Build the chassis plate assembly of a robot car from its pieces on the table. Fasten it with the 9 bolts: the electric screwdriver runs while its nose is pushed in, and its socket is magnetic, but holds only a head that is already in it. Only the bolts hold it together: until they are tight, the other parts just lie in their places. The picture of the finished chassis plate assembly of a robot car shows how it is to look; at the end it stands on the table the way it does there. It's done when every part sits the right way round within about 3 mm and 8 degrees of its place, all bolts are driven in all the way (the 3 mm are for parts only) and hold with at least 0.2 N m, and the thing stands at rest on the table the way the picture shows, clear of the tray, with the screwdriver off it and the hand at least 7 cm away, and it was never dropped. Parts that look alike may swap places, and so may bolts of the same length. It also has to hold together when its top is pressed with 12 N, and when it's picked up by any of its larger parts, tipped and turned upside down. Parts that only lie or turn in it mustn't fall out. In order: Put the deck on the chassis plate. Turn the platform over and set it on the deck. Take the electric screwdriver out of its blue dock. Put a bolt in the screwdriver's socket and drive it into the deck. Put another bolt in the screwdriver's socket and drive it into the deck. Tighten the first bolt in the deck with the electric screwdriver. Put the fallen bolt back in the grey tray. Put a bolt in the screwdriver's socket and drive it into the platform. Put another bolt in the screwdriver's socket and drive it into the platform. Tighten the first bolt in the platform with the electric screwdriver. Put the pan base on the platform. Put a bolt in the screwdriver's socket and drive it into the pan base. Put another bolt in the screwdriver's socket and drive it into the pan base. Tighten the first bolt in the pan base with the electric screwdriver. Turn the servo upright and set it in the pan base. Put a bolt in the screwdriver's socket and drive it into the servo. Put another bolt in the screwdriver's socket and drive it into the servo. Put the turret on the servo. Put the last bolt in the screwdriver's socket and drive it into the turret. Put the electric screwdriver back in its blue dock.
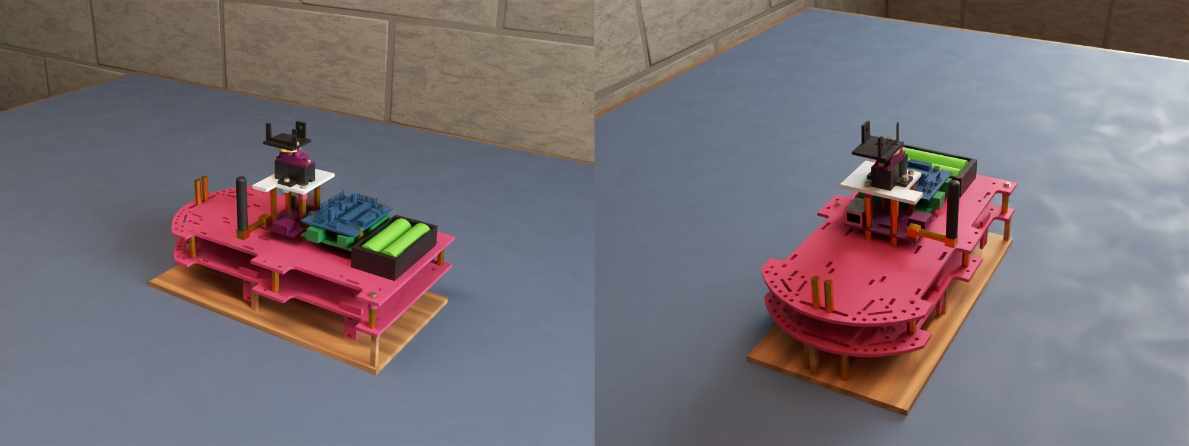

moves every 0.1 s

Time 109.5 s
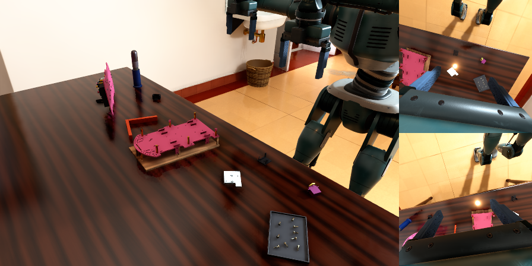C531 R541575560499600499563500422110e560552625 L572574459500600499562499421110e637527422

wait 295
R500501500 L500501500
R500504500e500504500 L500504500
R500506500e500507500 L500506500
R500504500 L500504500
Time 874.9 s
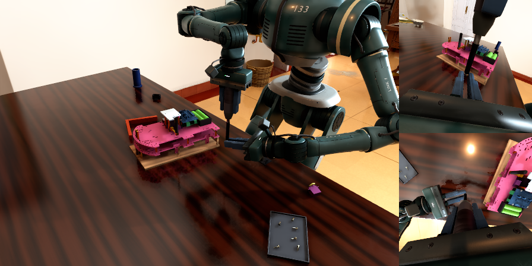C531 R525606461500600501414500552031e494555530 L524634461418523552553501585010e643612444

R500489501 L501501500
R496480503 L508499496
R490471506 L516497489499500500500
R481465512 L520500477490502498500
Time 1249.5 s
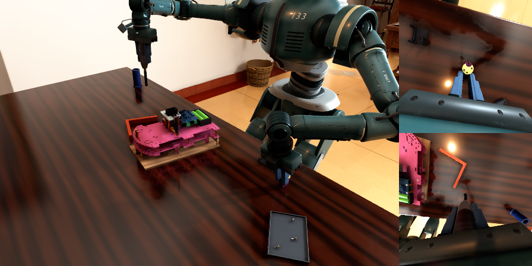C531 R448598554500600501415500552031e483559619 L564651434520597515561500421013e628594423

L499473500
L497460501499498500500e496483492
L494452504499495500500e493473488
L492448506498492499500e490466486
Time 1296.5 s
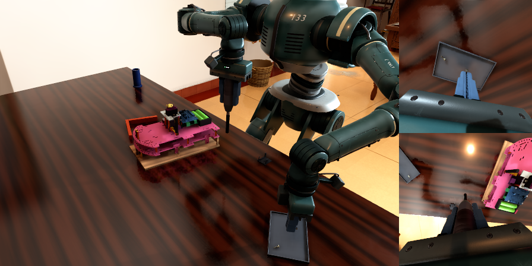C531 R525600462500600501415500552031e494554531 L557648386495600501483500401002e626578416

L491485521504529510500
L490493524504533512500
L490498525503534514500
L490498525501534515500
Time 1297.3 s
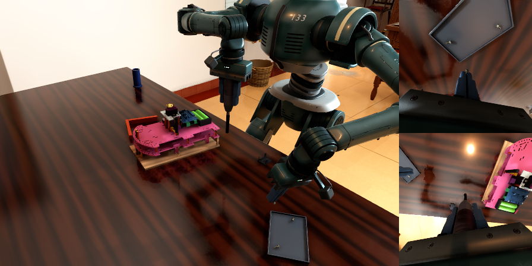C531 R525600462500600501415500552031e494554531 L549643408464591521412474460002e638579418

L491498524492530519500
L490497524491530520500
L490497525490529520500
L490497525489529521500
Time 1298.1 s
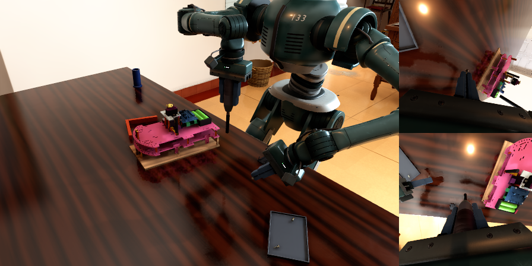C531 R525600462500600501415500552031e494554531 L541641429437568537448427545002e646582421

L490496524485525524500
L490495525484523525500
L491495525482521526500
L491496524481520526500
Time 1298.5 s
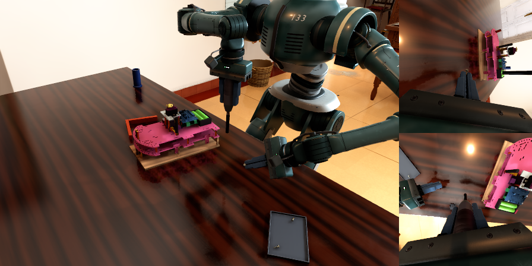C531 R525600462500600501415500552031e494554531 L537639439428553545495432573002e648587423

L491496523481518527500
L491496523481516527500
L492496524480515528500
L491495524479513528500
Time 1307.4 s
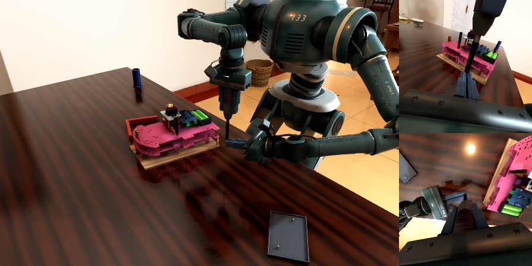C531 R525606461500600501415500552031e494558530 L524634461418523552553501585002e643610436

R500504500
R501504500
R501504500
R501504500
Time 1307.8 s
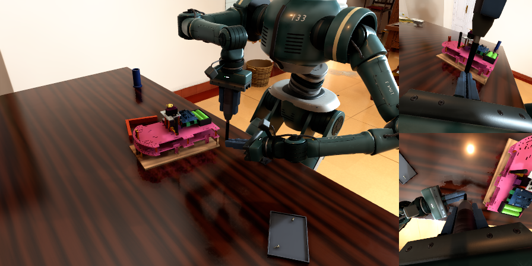C531 R525607461500600501415500552031e494558530 L524634461418523552553501585002e643610436

R501504500 L500498501
hold
hold
hold
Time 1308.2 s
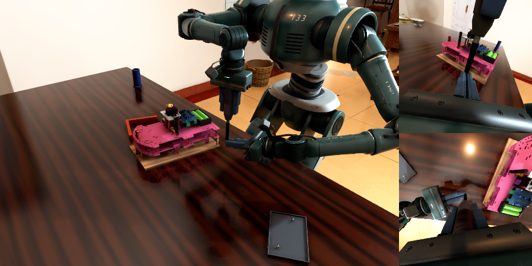C531 R525607461500600501415499552031e494558530 L524634461418523552553501585002e644610436

hold
Re499496502
Le500500500
hold
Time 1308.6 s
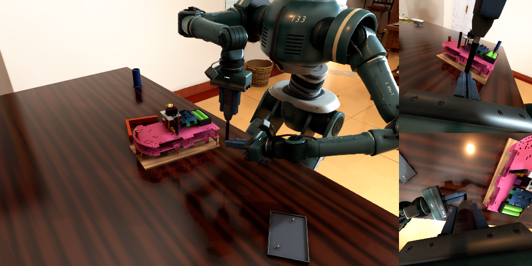C531 R525607461500600501415499552031e494556530 L524634461417523551553501585002e644610435

hold
R501503500
R501499500
R501499500
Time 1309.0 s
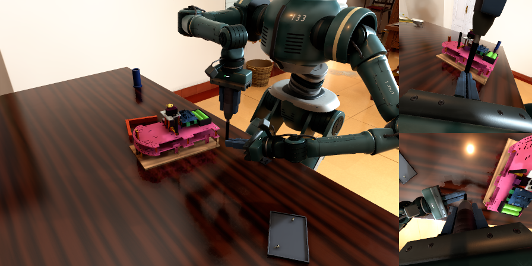C531 R525606461500600501415499552031e494555530 L524634461417523552553501585001e643609435

hold
hold
hold
hold
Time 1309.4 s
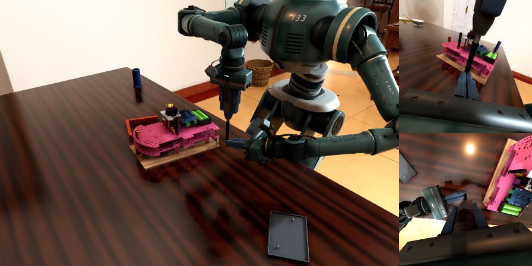C531 R525606461500600501415499552031e494555530 L524634461417523552553501585001e643609435

hold
hold
hold
hold
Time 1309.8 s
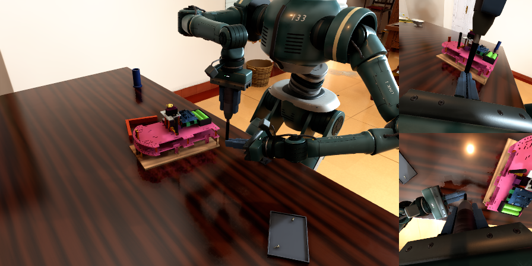C531 R525606461500600501415499552031e494555530 L524634461417523552553501585001e643609435

hold
hold
hold
hold
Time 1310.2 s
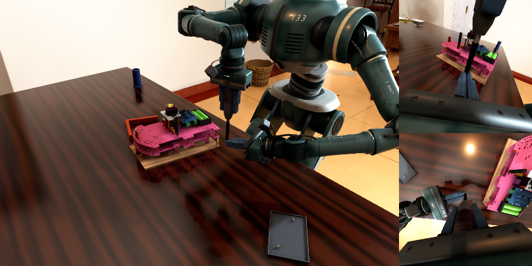C531 R525606461500600501415499552031e494555530 L524634461417523551553501585001e644609435

hold
hold
hold
hold
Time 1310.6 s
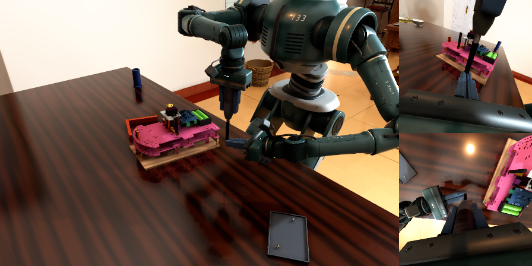C531 R525606461500600501415499552031e494555530 L524634461417523551553501585001e644609435

hold
hold
hold
hold
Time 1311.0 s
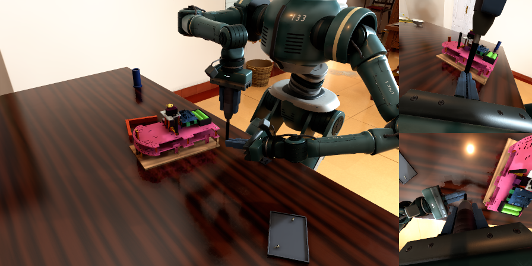C531 R525606461500600501415499552031e494555530 L524634461417523551553501585001e644609435

hold
hold
hold
hold
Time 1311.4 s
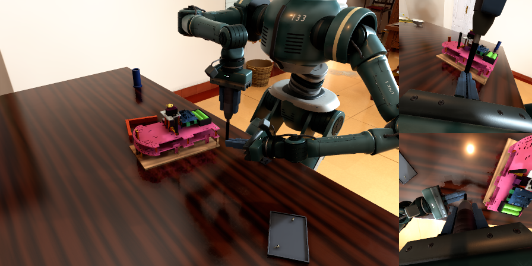C531 R525606461500600501415499552031e494555530 L524634461417523551553501585001e644609435

hold
hold
hold
hold
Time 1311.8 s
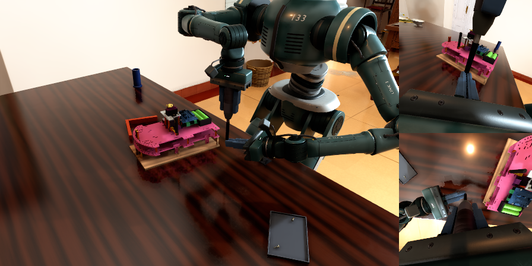C531 R525606461500600501415499552031e494555530 L524634461417523551553501585001e644609435

hold
hold
hold
hold
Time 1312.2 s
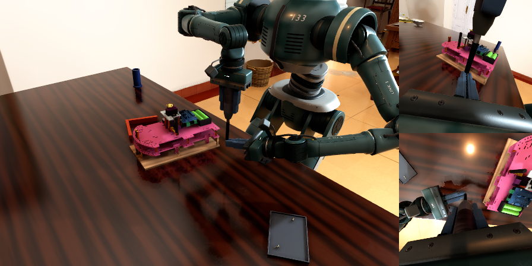C531 R525606461500600501415499552031e494555530 L524634461417523551553501585001e644609435

hold
hold
hold
hold
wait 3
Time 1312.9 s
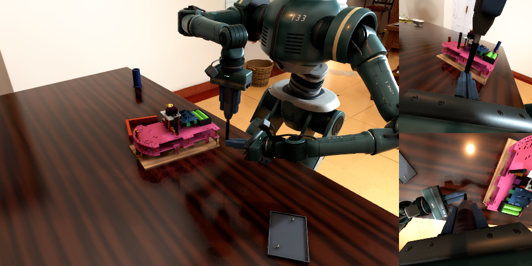C531 R525606461500600501415499552031e494555530 L524634461417523551553501585001e644609435

hold
hold
hold
hold
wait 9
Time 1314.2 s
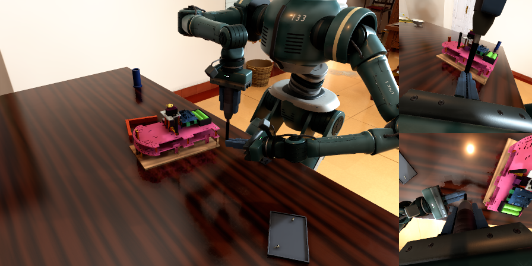C531 R525606461500600501415499552031e494555530 L524634461417523551553501585001e644609435

hold
hold
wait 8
L500499500500500500514
R501500500 L500499500500500500509
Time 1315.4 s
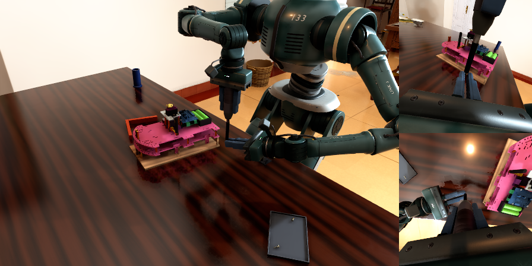C531 R525606461500600501415499552031e494555530 L524634461417523552553500585010e644609435

R501499500
R500498500
R500495500
R500490500
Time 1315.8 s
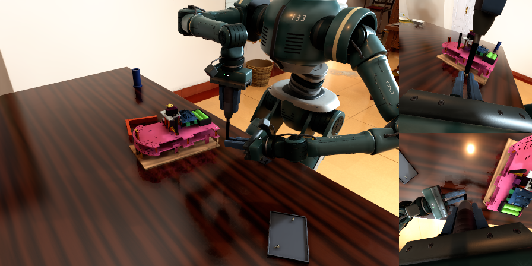C531 R525605461500600501415500552031e494555531 L524634461417523551553501585010e643609435

R498482502 L503500498
R490471507 L511498493501500500500
R480463512 L517497486504499496500
R472461517 L517499479511495487500
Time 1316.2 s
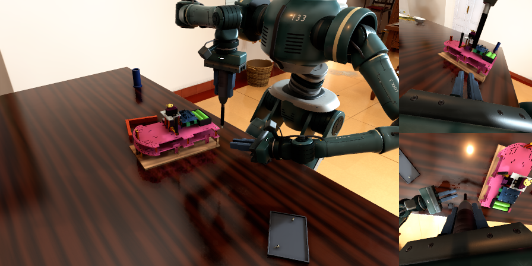C531 R519592465500600501415500552031e492549534 L529633457418524551551494586010e647607435

R465465521 L512502474518492479500
R459472524 L508505472521489475500
R455481525e484486532 L506507472522488474500
R453490526 L505507472522486474500
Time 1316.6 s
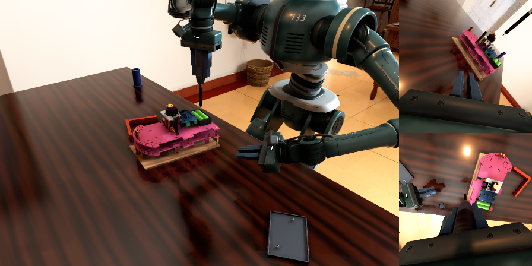C531 R501582475501600501415500552031e485543546 L532635445421539548527452583010e648596428

R451495527 L505507472522484474500
R451499528 L505507472521483474500
R455500526 L506506472521482475500
R461501522 L506505471520480476500
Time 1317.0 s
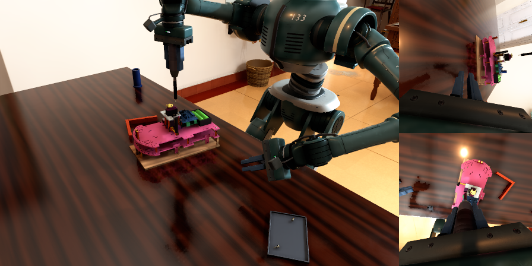C531 R481582487501600501415500552031e479544559 L535638433427553542484426565010e646588423

R471504516 L506505471519478477500
R484509509 L505506472518477478500
R495510503 L505506472518476478500
L506506472518475479500
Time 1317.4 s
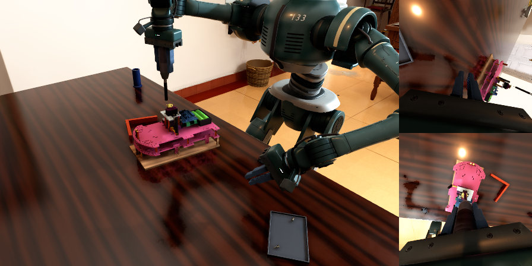C531 R475585490500600501415500552031e478546564 L537640421433566534442425531010e644583421

R500501500 L506506472517474479500
L506506472516474479500
L506505472515473480500
L507505472515472481500
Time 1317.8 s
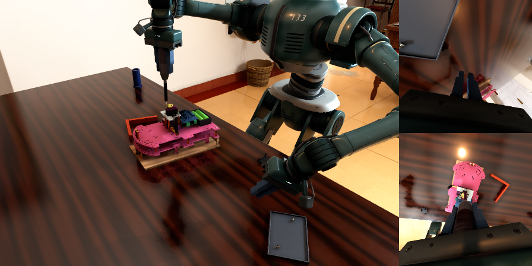C531 R475585490500600501415500552031e477547564 L540642408443578527418445486010e639580419

R501499500 L506505472514471482500
L505505472513470482500
L506505472511469482500
L506505472510468484500
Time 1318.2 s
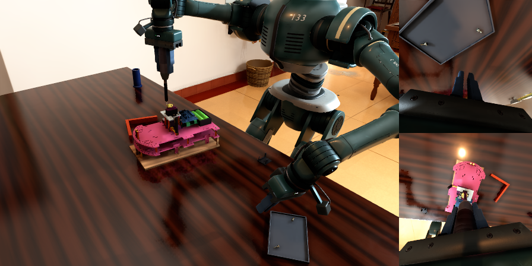C531 R475585490500600501415500552031e477547564 L542645396455587519424473442010e633579417

L506505472509467485500
L507505472508467485500
L506504473506468486500
L506503475504470488500
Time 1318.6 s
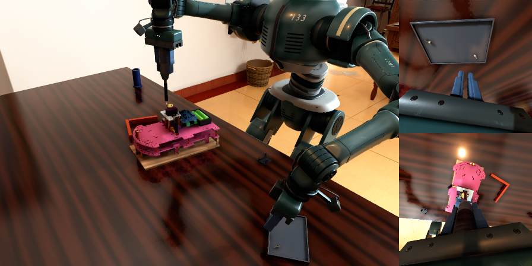C531 R475585490500600501415500552031e477547564 L545647384467594509457494410010e626578416

L505503479503474491500
L503502484502481494500
L503502491501488496500
L501501496500495498500
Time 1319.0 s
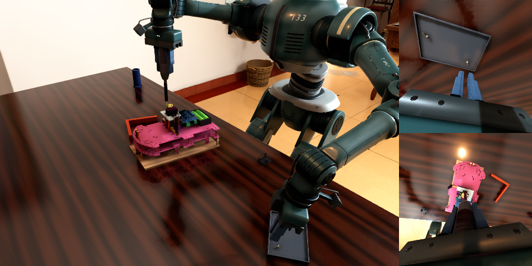C531 R475585490500600501415500552031e477547564 L546647378473596505480499402010e621577416

hold
hold
hold
hold
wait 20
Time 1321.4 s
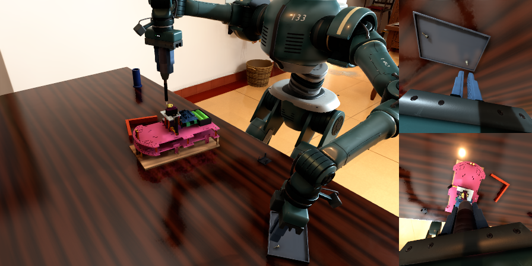C531 R475585490500600501415500552031e477547564 L546647378474596504480499402010e621577416

hold
hold
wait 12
R500500500
R500503500
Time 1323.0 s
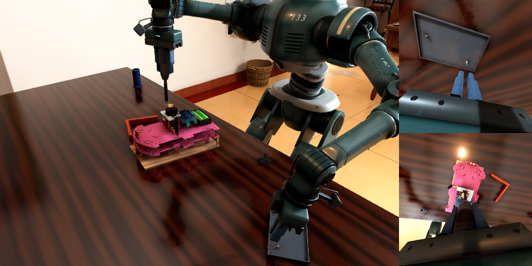C531 R475586490500600501415500552031e477547564 L546647378473596504480499402010e621577416

R500505499
R500505499
R500505500
R500505500
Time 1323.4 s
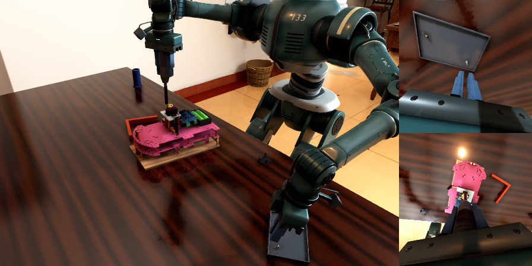C531 R475588490500600501415500552031e477548564 L546647378474596504480499402010e621577416

R500504500
R500503500
R500502500
R500501500
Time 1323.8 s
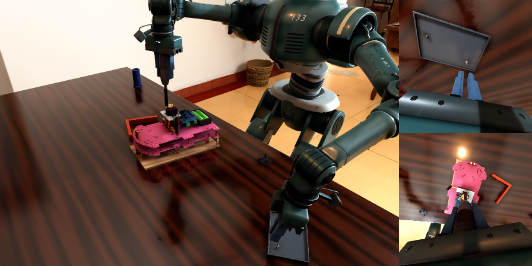C531 R475590490500600501415500552031e477549564 L546647378474596504480499402010e621577416

R500501500
R500501500
R500501500
R501501500
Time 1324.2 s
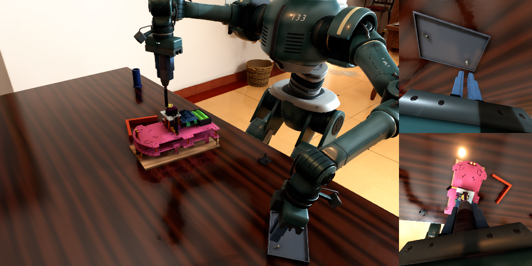C531 R475591490500600501415500552031e477549564 L546647378474596504480499402010e621577416

R501501500
R500502500
hold
hold
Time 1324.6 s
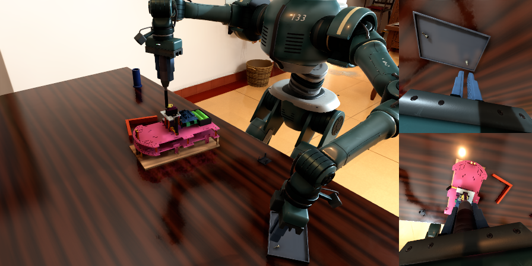C531 R475592490501600501415500552031e477549564 L546647378474596504480499402010e621577416

R500499500
R500500500
R500501500
R500502500
hold
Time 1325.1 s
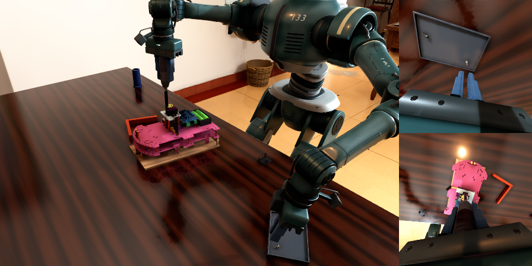C531 R475592490501600501415500552031e477550564 L546647378473596504480499402010e621577416

R500501500
hold
hold
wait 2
Re499513499
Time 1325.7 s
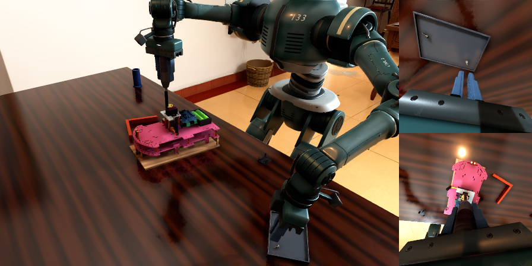C531 R475592490500600501415500552031e477550564 L546647378473596504480499402010e621577416

Le500496499
hold
hold
hold
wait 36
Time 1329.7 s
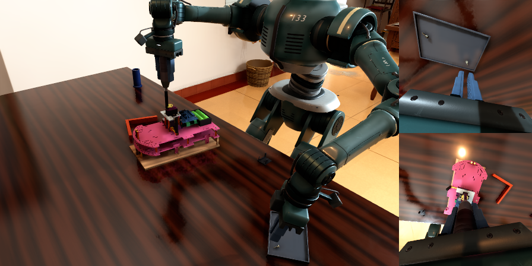C531 R475592490500600501415500552031e477553564 L546647378473596504480499402010e621576416

hold
hold
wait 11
R500502500
R500504500
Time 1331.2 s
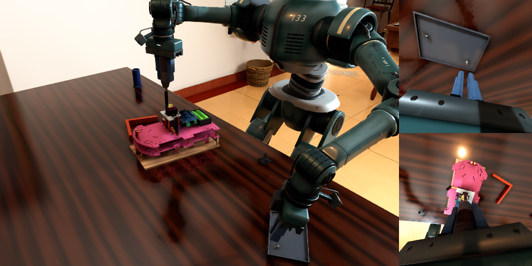C531 R475592490500600501415500552031e477553564 L546647378473596504480499402010e621576416

hold
R499504500
R499505500
hold
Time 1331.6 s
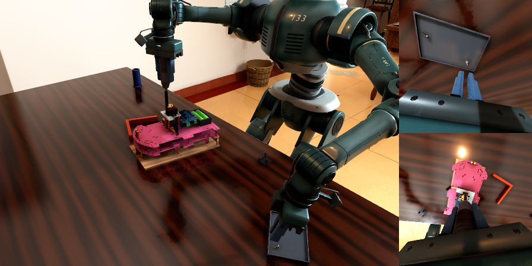C531 R475593490501600501415500552031e477553564 L546647378473596504480499402010e621576416

hold
R500505500
hold
hold
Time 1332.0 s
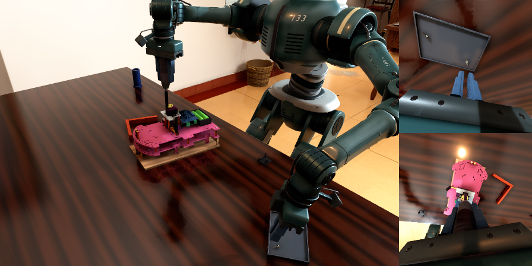C531 R476593490500600501415500552031e477553564 L546647378473596504480499402010e621576416

R499505500
hold
hold
R499505500
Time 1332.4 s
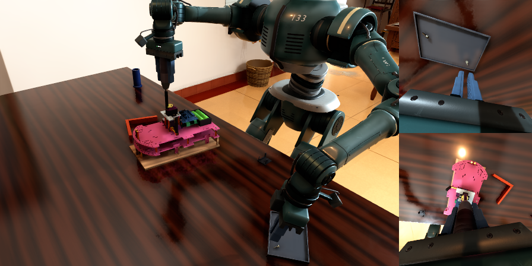C531 R475593490500600501415500552031e477554564 L546647378473596504480499402010e621576416

hold
R500505500
hold
R499506500
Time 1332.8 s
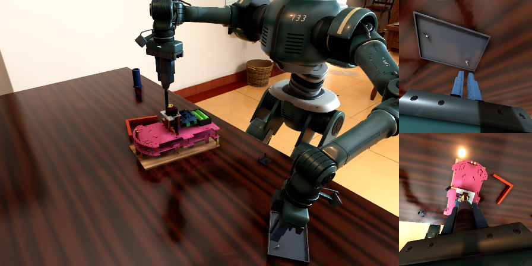C531 R476594490500600501415500552031e477554564 L546647378473596504480499402010e621576416

hold
R499505500
hold
hold
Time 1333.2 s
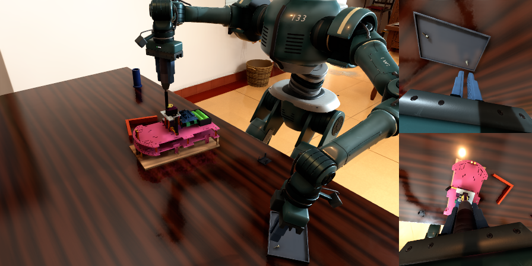C531 R475594490500600501415500552031e477554564 L546647378473596504480499402010e621576416

hold
R500505500
hold
R499506500
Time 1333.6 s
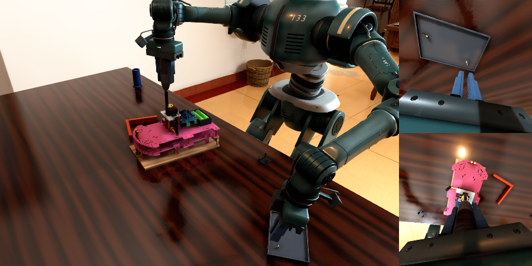C531 R476594490500600501415500552031e476554564 L546647378473596504480499402010e621576416

hold
R499505500
hold
hold
